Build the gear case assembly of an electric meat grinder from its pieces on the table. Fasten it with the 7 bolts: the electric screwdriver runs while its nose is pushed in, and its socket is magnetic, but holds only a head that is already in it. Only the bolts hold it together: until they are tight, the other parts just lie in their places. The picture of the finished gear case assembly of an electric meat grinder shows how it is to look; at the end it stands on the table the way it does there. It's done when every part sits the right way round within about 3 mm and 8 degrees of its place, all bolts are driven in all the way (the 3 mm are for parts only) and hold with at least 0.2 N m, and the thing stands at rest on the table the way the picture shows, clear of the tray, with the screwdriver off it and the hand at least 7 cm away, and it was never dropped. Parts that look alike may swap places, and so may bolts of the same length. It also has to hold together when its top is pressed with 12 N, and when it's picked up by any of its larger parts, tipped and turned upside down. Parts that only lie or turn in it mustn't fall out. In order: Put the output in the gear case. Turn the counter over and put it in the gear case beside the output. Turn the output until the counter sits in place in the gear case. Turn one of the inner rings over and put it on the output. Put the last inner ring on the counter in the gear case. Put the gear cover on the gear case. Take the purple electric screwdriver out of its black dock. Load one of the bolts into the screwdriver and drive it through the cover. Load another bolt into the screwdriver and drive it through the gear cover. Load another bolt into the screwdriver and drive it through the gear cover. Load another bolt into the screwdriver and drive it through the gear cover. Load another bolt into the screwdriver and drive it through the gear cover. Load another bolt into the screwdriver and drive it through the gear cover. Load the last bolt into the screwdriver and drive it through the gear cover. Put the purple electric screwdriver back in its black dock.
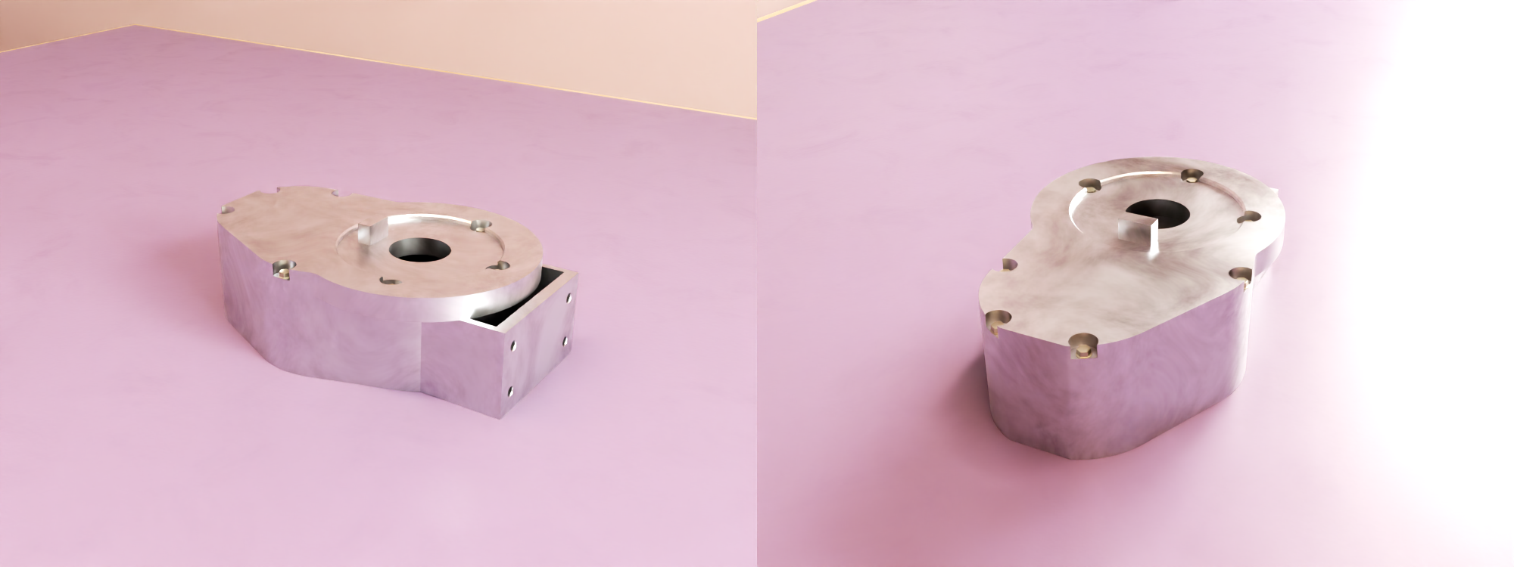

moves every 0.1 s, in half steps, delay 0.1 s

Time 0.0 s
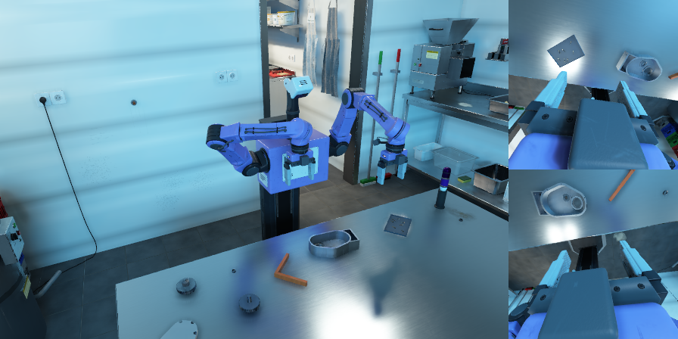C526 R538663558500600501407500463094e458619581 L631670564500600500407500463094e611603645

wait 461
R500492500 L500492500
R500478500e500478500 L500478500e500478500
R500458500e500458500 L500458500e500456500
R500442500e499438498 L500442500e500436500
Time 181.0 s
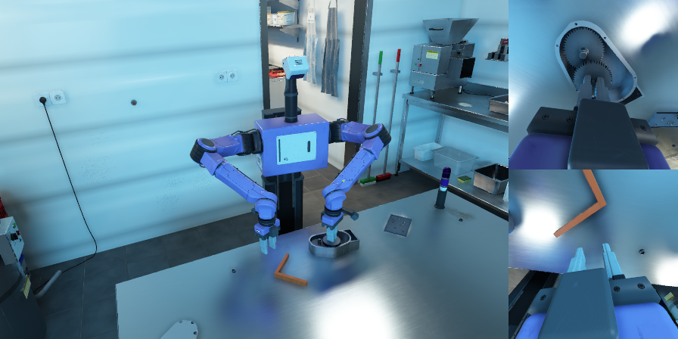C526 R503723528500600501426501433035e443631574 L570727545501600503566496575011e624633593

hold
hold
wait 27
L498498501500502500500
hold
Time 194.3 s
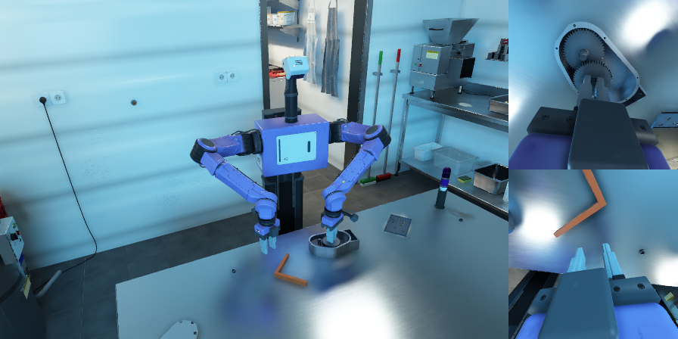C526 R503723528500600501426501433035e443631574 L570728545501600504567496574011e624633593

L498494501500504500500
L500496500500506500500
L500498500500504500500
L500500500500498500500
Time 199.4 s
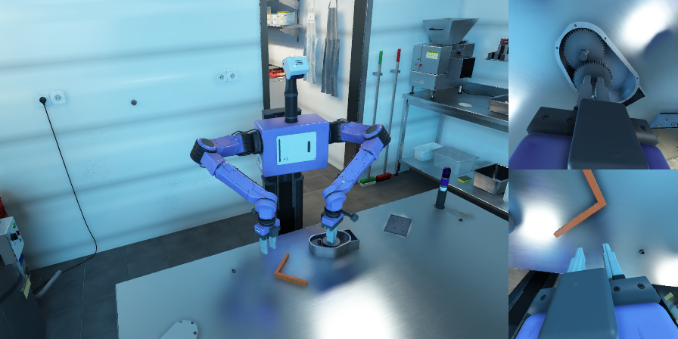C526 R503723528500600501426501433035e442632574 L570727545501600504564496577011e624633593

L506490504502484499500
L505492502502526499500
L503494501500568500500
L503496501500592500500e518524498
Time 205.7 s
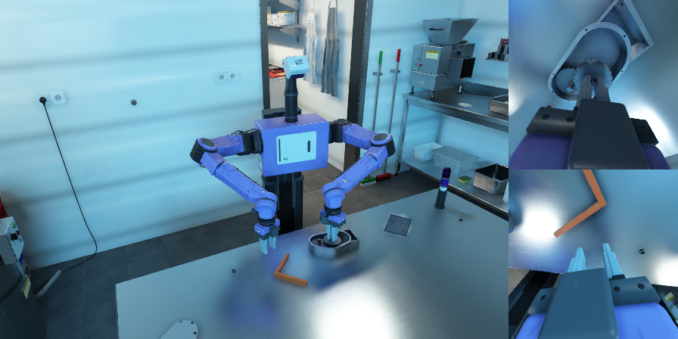C526 R503723528500600501426501433035e443631574 L571726545503600500569498428011e632644594

L497496499500524500500
L497496499500524500500
L497494497500522500500
L497496499500522500500
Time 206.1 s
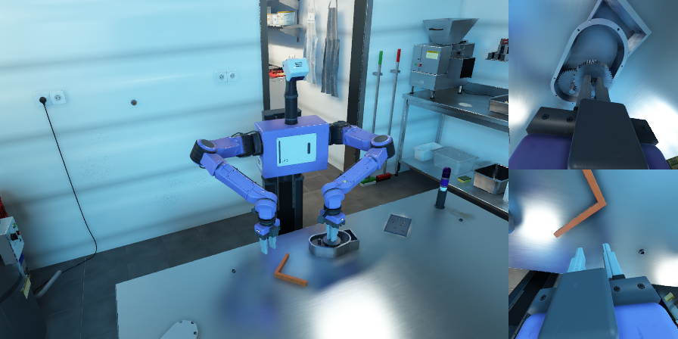C526 R503723528500600501426501433035e442632574 L570726544503600499558498419011e632646595

L497496499500516500500
hold
hold
hold
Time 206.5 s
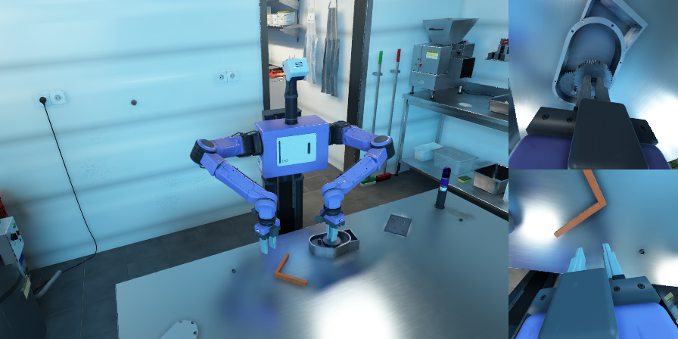C526 R503723528500600501426501433035e442632574 L570726544503600499552498415011e631646594

hold
hold
hold
hold
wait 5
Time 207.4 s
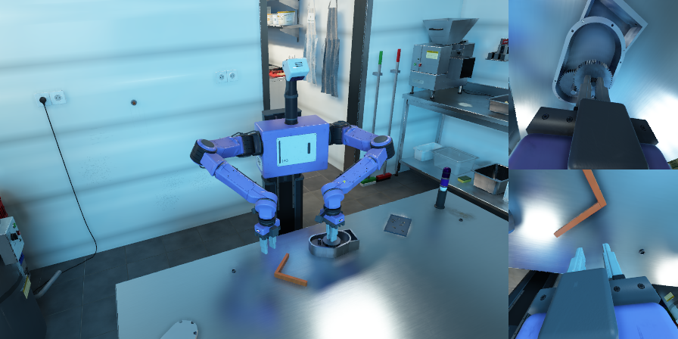C526 R503723528500600501426501433035e442632574 L570726544503600499552498415011e631646594

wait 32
L498490501
L498480501
L498464501
L498452501
L499444503
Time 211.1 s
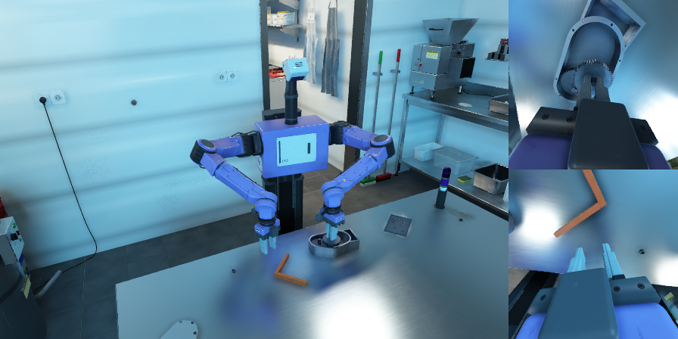C526 R503723528500600501426501433035e442632574 L570723544502600499552498415011e632644595

L503444503500494500500
L510448505500484500500
L518458508500470500500
L526470512500456500500e520476514
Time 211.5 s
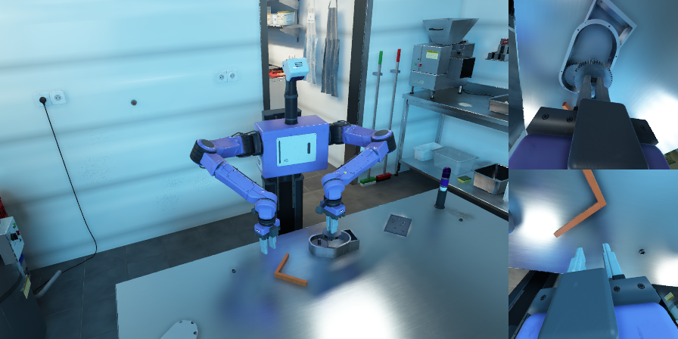C526 R503723528500600501426501433035e442632574 L571714545502600499557498418011e633638596

L533480514500444500500
L538486516500434500500
L538490518500430500500
L538490518500430500500
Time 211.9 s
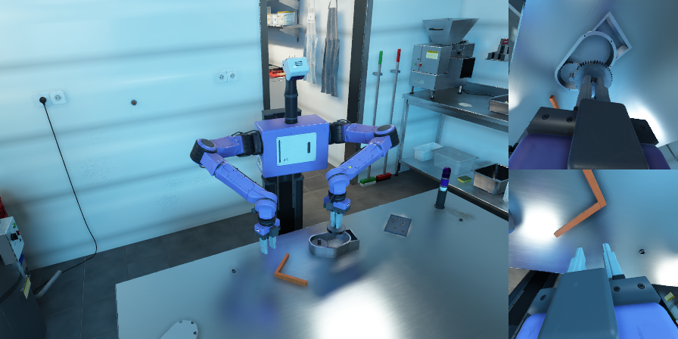C526 R503723528500600501426501433035e442632574 L576711547502600500581498442011e638633600

R503498503500502500495 L538490518500430500500e523480523
R515498507500508500500 L540490517500430500500
R535498513500520500500 L540490517500428500500
R563498522498534501500 L542490515500428500500
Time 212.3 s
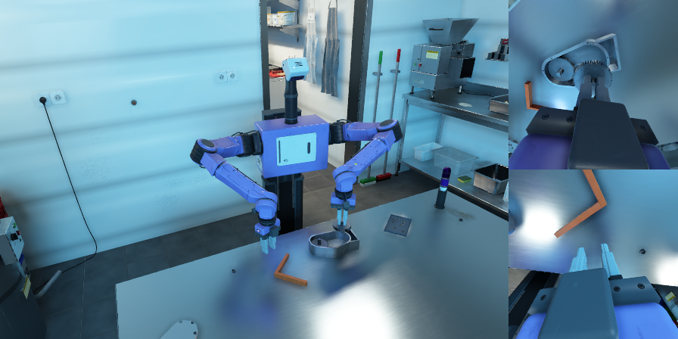C526 R504723529500600501424501435030e444631573 L583710550502600501598499480011e642630604

R586496532498548501500e561476476 L542490515500428500500
R606496540498558501500 L542492517500430500500
R616496543499564498500 L542490517500430500500
R618496544499568498500e603470479 L540490517500430500500e521482529
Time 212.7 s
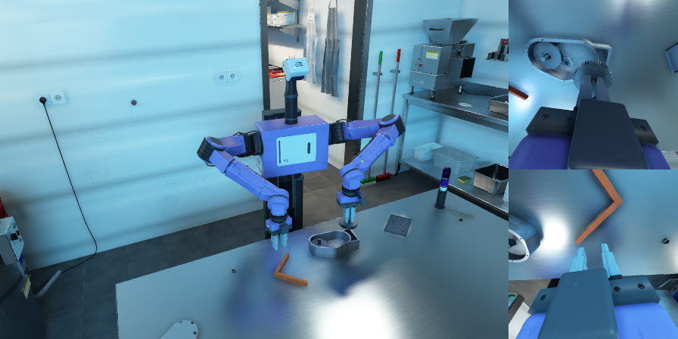C526 R519722534500600500409500459030e457626569 L591709553501600501597499523011e645625609

R620496543499570498500 L540490515500430500500
R619496546499570498500e610478492 L540490515500430500500
R616496545500566500500 L540490515500430500500
R609496543500562500500 L540490517500428500500
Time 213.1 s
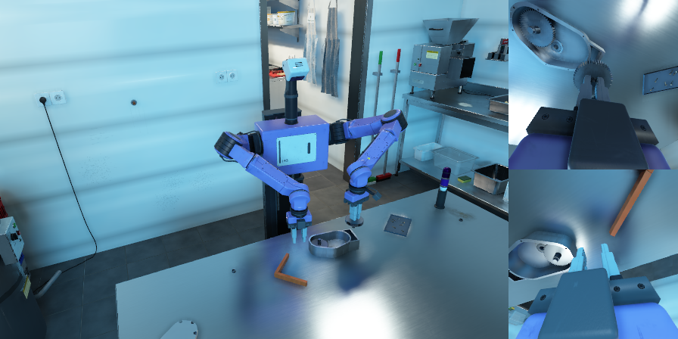C526 R540722541500600500400500500030e476622567 L598708555500600502579499561011e649622614

R595496538499554498500e590488508 L540490517500428500500
R572498529499542498500 L540490517500430500500
R547498519499528498500 L540490517500430500500
R525500510 L538490516499430498500e514484531
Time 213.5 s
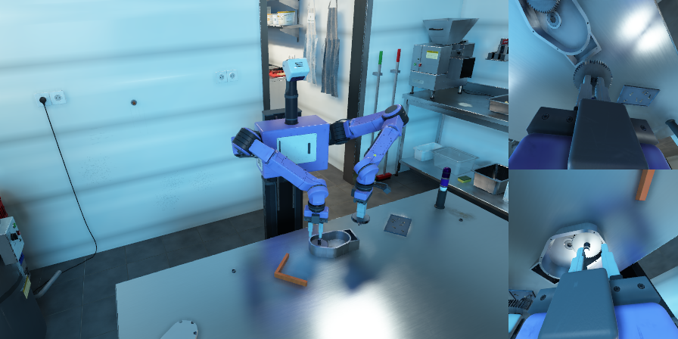C526 R556721547499600501405499530030e490620568 L605707558499600501547499588011e652618620

L540488515499430498500
L540488515500430500500
L540488515500430500500
L540488515500428500500
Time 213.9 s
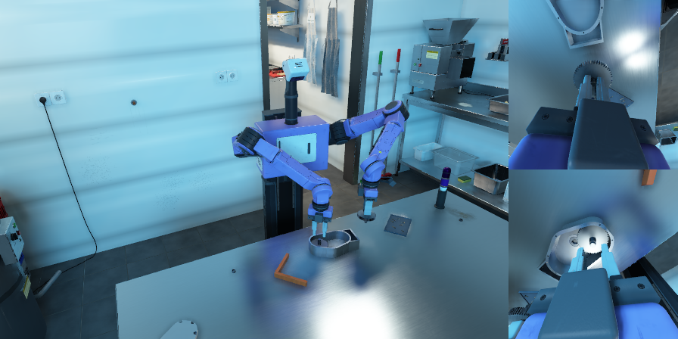C526 R558721548500600500406500534030e491620568 L612706561498600500506500600011e654616625

L540488515499428498500
R498498501 L540490515500430500500e506484528
L540492515500430500500
L540492515500430500500
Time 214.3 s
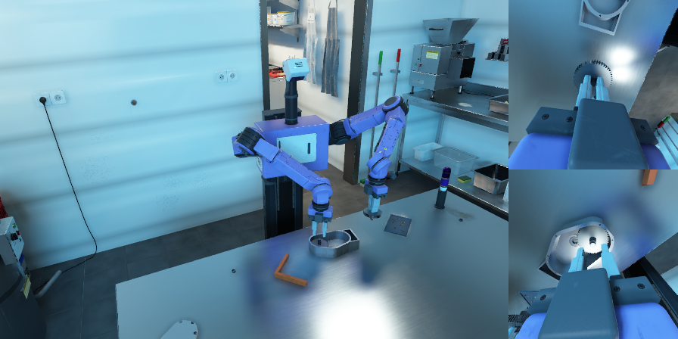C526 R558721548500600500406500533030e491620568 L618705564499600500464500593011e655612630

L540492517501428497500
L538490518501430497500e499482526
L538490516502430499500
L538490516500430500500
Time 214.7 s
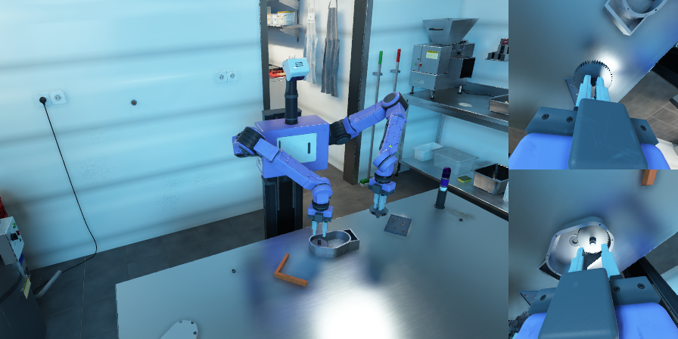C526 R558721548500600500406500533030e491620568 L625704566499600500428500570011e655609635

L540492515500430500500
L540492517499430498500
L540490517499428498500e493482522
L540490517502428499500
